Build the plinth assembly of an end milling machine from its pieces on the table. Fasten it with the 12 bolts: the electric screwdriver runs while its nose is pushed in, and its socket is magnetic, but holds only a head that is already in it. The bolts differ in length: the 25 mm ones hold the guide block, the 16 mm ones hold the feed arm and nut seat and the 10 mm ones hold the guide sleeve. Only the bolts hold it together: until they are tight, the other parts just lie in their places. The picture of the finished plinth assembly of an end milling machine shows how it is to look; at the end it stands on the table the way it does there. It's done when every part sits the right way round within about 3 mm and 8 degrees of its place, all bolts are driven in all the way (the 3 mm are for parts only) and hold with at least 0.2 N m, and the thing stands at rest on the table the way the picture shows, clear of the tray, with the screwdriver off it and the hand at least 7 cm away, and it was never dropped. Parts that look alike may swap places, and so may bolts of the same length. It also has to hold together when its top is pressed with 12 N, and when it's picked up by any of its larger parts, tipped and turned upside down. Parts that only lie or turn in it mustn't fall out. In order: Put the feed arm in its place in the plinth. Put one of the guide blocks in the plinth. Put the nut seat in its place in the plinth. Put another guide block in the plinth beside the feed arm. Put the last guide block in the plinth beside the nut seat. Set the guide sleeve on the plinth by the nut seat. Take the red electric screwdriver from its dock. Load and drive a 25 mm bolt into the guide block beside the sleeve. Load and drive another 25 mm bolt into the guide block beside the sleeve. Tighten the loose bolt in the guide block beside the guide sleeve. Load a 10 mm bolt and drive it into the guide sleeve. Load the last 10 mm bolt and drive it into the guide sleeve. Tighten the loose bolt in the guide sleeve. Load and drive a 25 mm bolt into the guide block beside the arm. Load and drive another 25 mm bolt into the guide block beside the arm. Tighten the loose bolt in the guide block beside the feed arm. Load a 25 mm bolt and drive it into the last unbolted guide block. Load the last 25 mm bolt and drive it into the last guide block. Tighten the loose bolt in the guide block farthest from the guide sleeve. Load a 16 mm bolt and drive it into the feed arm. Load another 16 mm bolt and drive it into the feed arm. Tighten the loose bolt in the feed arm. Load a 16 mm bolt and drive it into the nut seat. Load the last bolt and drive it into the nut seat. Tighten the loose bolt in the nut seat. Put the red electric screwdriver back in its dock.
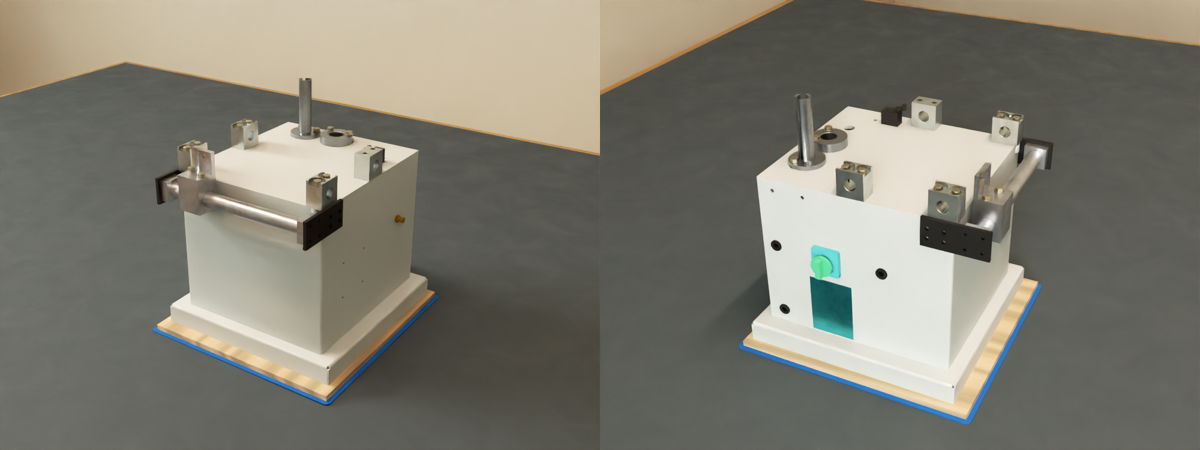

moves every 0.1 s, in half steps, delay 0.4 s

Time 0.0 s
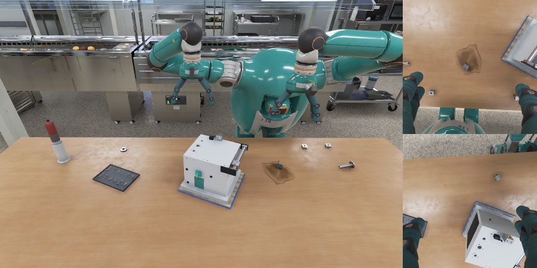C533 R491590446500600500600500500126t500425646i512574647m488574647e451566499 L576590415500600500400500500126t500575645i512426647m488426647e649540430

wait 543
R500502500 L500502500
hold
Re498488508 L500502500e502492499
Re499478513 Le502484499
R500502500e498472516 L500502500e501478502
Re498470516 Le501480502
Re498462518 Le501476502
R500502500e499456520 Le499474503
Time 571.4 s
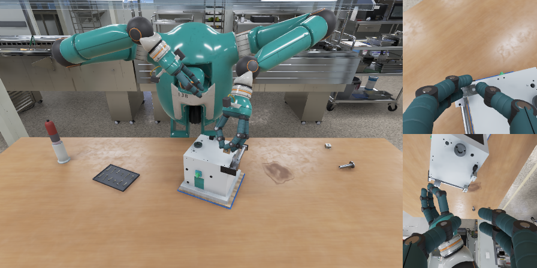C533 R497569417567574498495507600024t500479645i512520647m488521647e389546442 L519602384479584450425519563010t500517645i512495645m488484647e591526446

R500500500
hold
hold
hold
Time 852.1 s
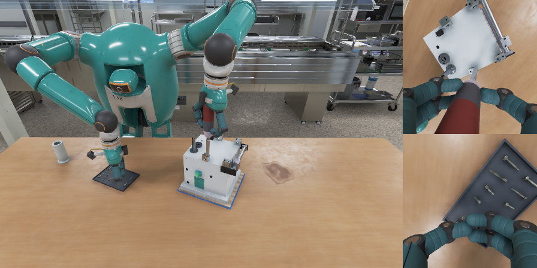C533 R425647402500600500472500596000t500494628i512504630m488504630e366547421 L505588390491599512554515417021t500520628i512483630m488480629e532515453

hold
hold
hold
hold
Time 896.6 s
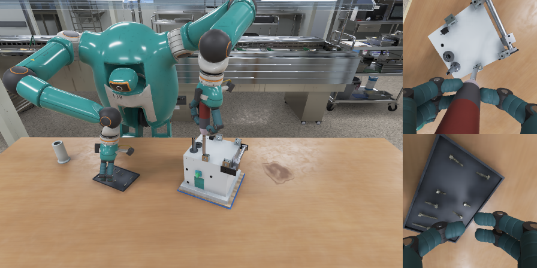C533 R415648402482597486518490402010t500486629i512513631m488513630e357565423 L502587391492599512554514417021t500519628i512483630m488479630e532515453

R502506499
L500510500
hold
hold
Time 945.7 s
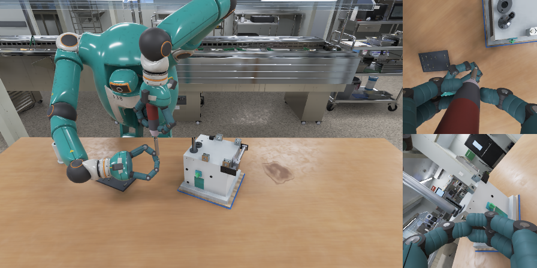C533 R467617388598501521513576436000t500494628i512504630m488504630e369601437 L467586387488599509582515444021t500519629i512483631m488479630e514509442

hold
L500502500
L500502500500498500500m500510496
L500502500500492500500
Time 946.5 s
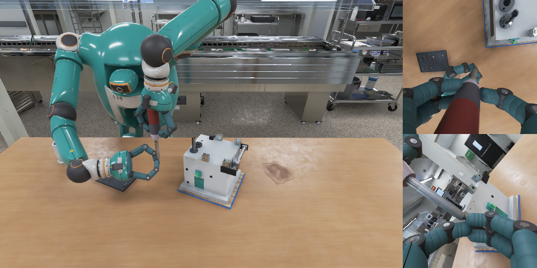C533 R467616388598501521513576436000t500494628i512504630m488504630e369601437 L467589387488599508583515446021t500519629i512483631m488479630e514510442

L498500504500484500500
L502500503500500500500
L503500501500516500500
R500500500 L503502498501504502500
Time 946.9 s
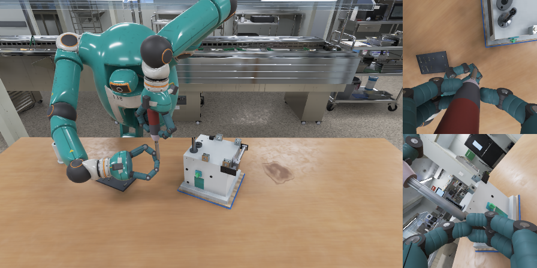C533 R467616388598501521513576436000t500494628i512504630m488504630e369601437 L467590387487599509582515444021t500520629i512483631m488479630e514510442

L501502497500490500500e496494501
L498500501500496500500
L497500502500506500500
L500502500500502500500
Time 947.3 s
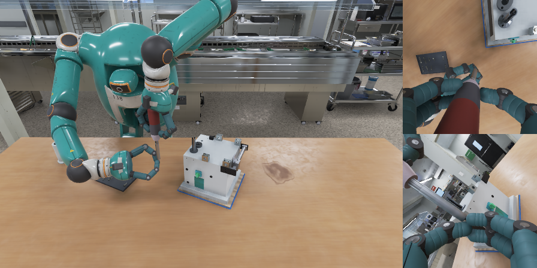C533 R467616388598501521513576436000t500494628i512504630m488504630e369601437 L467590387487599509580515442021t500519629i512483631m488479630e515510442

L502502499500494500500
L500500500500496500500
hold
L500498500500502500500
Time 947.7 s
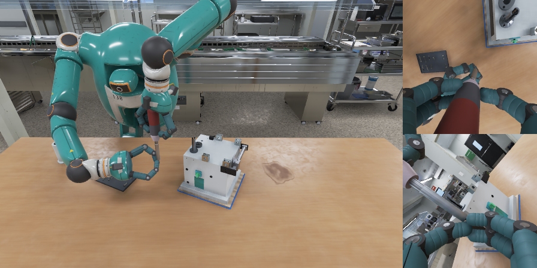C533 R467617388598501521513576436000t500494628i512504630m488504630e369600437 L467590387487599508581515444021t500519629i512483631m488479630e514510442

L500496500
L500492500
L500488500
R500502500 L500486500
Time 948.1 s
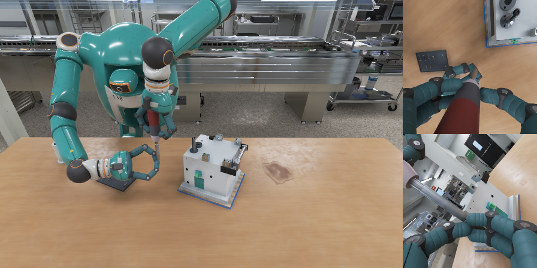C533 R467616388598501521513576436000t500494628i512504630m488504630e369600437 L467590387487599508582515445021t500519629i512483631m488479630e514510442

R500502500t500502499 L500488500
hold
hold
hold
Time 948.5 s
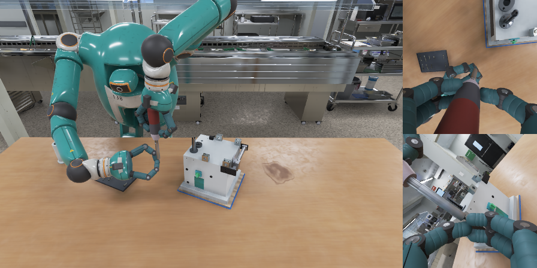C533 R467616388598501521513576436000t500494628i512504630m488504630e369600437 L467589387487599508582516445021t500519629i512483631m488479630e514509442

hold
hold
hold
hold
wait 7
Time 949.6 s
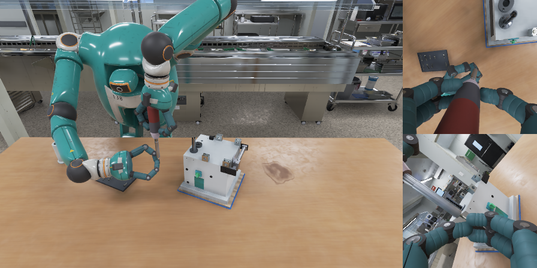C533 R467616388598501521513576436000t500495628i512504630m488505630e369600437 L467588387487599508582516445021t500519629i512483631m488479630e514509442

hold
hold
hold
Lm500510495
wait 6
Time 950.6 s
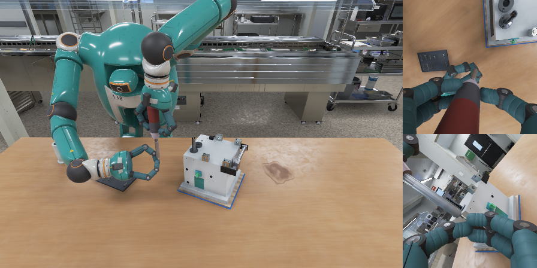C533 R467616388598501521513576436000t500495628i512504630m488505630e369600437 L467588387487599508582516445021t500519629i512483631m488479630e514509442

hold
hold
hold
hold
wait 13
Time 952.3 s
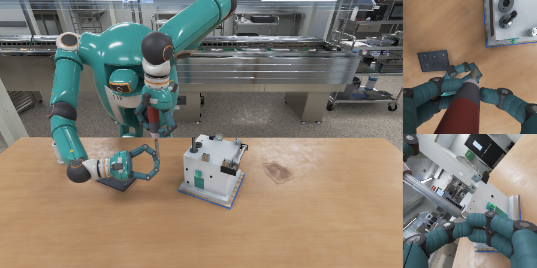C533 R467616388598501521513576436000t500495628i512504630m488505630e369600437 L467588387487599508582516445021t500519629i512483631m488479630e514509442

hold
hold
hold
hold
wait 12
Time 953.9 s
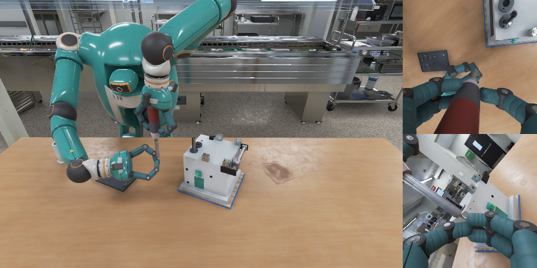C533 R467616388598501521513576436000t500495628i512504630m488505630e369600437 L467588387487599508582516445021t500519629i512483631m488479630e514509442

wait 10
Rt500501500
Rt500499500i500502500m500501500 L500494500
Rt500497500i500504500m500503500 L501490502
R500500500t500487501i500513501m500511500 L502482506500502500500
Rt500495501i500505501m500505501 L503480515500504500500
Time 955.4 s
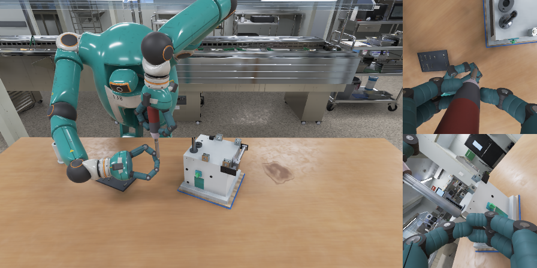C533 R467616388598501521513576436000t500495628i512504630m488505630e369600437 L467588387487599508582516445021t500519629i512483631m488479630e514509442

R502500499t500489501i500510500m500511500 L509478535500510500500
R499500498t500497500i500503500m500504500 L518480555500518500500
R492502498t500489500i500511500m500511500 L534484569500524500500
R483506497t500498500i500503500m500502500 L551490572500528500500
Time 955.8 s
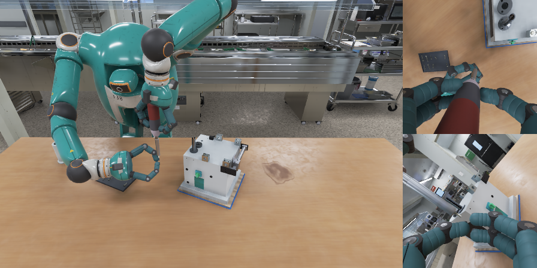C533 R467616388598501521513576436008t500487629i512512631m488511630e369600437 L467585389487599508581515444021t500519629i512483631m488479630e515508444

R472510497494498506500t500496500i500505500m500504500 L565496558500530500500
R460514505487498516500t500505500i500495500m500495500 L574502539502530499500e550512546
R449520517473496532500t500506499i500498499m500498499 L575510519502526499500
R439526531461492546500t500509497i500495498m500495498 L567518503502522499500
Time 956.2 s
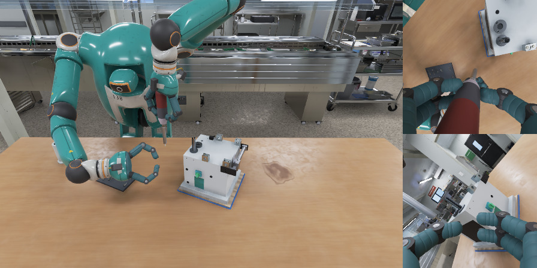C533 R465617388598501521513576436023t500479629i512519631m488519631e369600437 L474582402489599510571515431021t500519629i512483631m488479630e526506454

R435524536453488556500t500511494i500493496m500493496 L548520492500514500500
R433530540452484561500t500510494i500492496m500492496 L528524488
R434530542452478561500t500507496 L512520489502502499500
R436530541455474562500t500503500i500496500m500497500 L502514492
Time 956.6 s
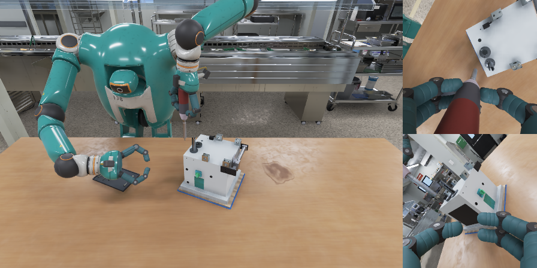C533 R455622391594527522500564423015t500485628i512517630m488516630e352599435 L490584407491599512556515419021t500519629i512483631m488479630e535510461

R436532541459470564500t500491506i500504504m500504504
R437532540462468566500
R440536540468464567500
R442538539472464567500
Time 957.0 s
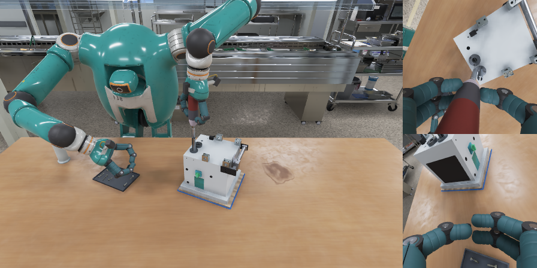C533 R440630399568571516491530405000t500494623i512509626m488509626e337584430 L494589405491599513554516417021t500519629i512483631m488479630e536512460

R448538535478468558500
R458536528485474546500
R476530518493482529500 L500498500
R491520508497492514500
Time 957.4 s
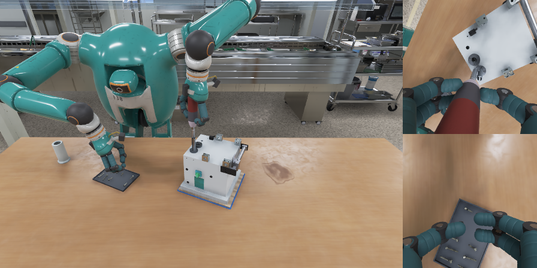C533 R427637407529595507505506400011t500486629i512513630m488513630e338572426 L493589405492599513554516417021t500519629i512483631m488479630e536512460

R498510504
hold
R500502500
hold
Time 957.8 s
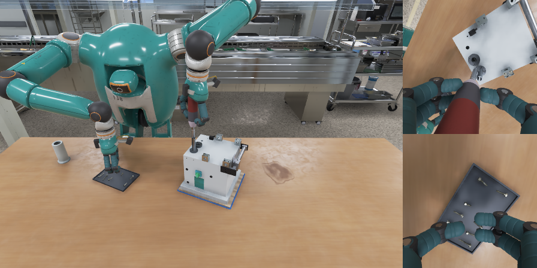C533 R419644411500600499521499402012t500485629i512514630m488513630e347568423 L494589405492599513554516417021t500519629i512483631m488479630e536512460

hold
hold
hold
hold
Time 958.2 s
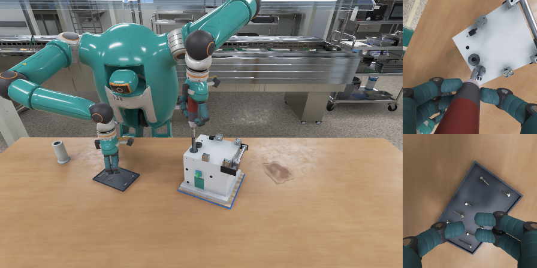C533 R419645411500600500521500402012t500485629i512514630m488513630e347568423 L494589405492599513554516417021t500519629i512483631m488479630e536512460

hold
hold
hold
hold
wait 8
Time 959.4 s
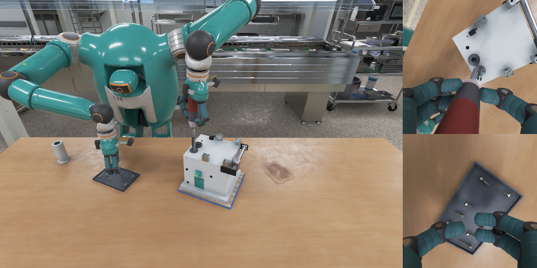C533 R419645411500600500521500402012t500485629i512514630m488513630e347568423 L494589405492599513554516417021t500519629i512483631m488479630e536512460

hold
hold
hold
hold
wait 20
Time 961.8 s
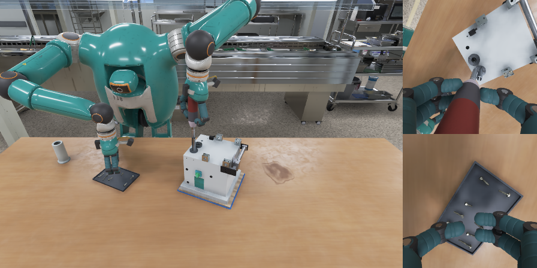C533 R419645411500600500521500402012t500485629i512514630m488513630e347568423 L494589405492599513554516417021t500519629i512483631m488479630e536512460

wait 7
L502500499497500499500
L502500496
L502502499e504508499
L500502500
L500502500
L499500498
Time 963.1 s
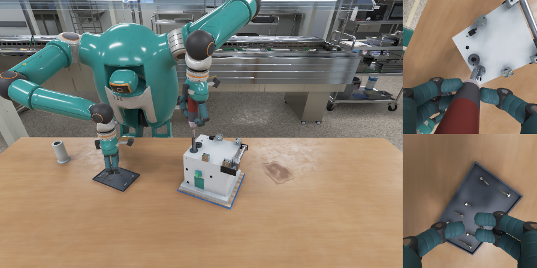C533 R419645411500600500521500402012t500485629i512514630m488513630e347568423 L494589405492599512554515417021t500519629i512483631m488479630e536512460

L500504500
L500506500
L498504501
hold
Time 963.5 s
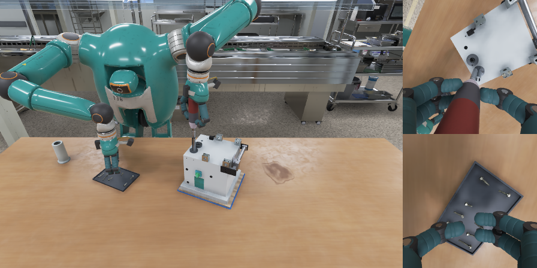C533 R419645411500600500521500402012t500485629i512514630m488513630e347568423 L494590405492599512554515417021t500519629i512483631m488479630e536513460

L500500500
L502500499
L503498501
L503498501
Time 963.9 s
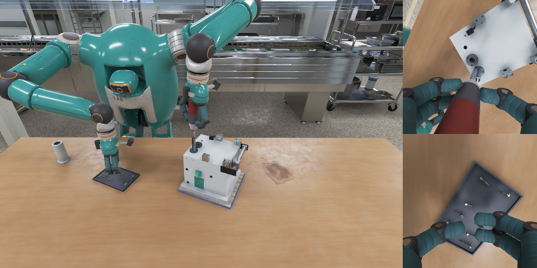C533 R419645411500600500521500402012t500485629i512514630m488513630e347568423 L494591405492599512554515417021t500519629i512483631m488479630e536514459

L501498502
L498500501
L494500499
hold
L499500498
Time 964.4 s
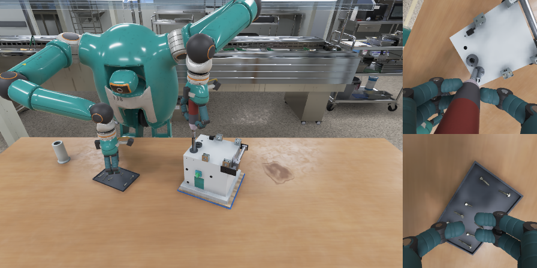C533 R419645411500600500521500402012t500485629i512514630m488513630e347568423 L494591405492599512554515417021t500519629i512483631m488479630e537514460

L503500498
L504500499
hold
L500502500
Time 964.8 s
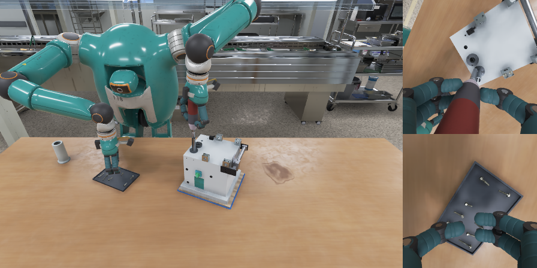C533 R419645411500600500521500402012t500485629i512514630m488513630e347568423 L494591405492599512554514417021t500519629i512483630m488479630e536514459

L498502501
hold
R500500500
hold
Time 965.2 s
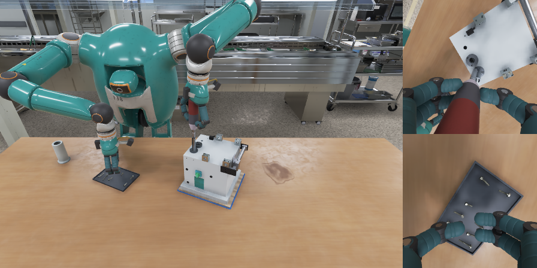C533 R419645411500600500521500402012t500485629i512514630m488513630e347568423 L494591405492599512554515417021t500519629i512483630m488479630e536514459

hold
hold
hold
hold
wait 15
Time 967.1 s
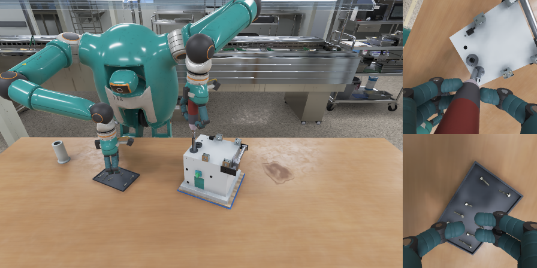C533 R419645411500600500521500402012t500485629i512514630m488513630e347568423 L494591405492599512554514417021t500519629i512483630m488479630e536514459

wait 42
Lt500489494
hold
hold
hold
hold
hold
hold
hold
hold
hold
hold
hold
hold
R502504499500498500500t500501500
R504510499500492500500 L500504500
R506520501500486500500t500502500 L500506500
R510530501500480500500t500503499i500498499m500498499 L500508500
R510532501500482500500t500505498i500496499m500497499 L500508500
R507526500500488500500i500496498m500496498 L500508500
R502520499t500499501i500500501m500500501 L500508500
R502514499t500497502 L500508500
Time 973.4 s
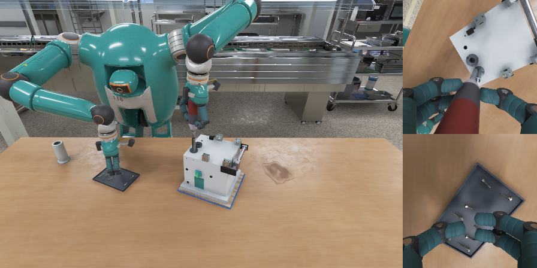C533 R419647412500600500526500403011t500486629i512514630m488513630e348569423 L494591405492599512554514417021t500519629i512483630m488479630e536514459

R502508499 L501508497
hold
L500508500
R499500498
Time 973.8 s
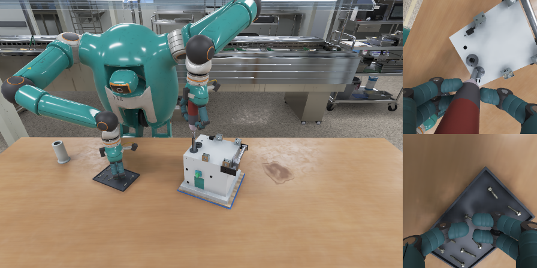C533 R421653412499600500535500406005t500489628i512511630m488511630e351573424 L494592405492599512554514417021t500519629i512483630m488479630e536514459

hold
hold
hold
hold
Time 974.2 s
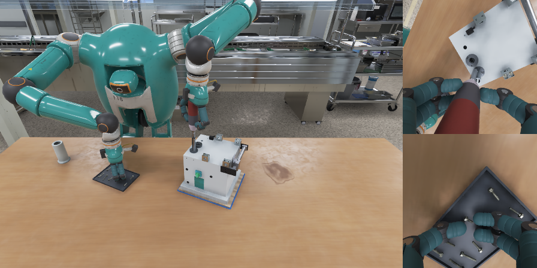C533 R421654412500600500535500406008t500487630i512512631m488512631e351573424 L494592405492599512554515417021t500519629i512483630m488479630e536514459

R502502499
hold
R500504500
Rt500505500i500495500m500495500
